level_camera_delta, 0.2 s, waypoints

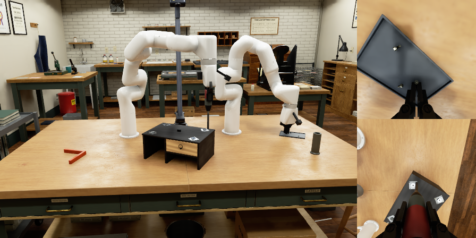R 144 264 1336, 2 100 0, 8 0 -100, 36. L 675 556 1670, -2 100 6, -95 0 -30, 3. Camera 585, 0 27 96, 100 1 0

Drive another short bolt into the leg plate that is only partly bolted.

R503501500500500500464 L500501498500500500497
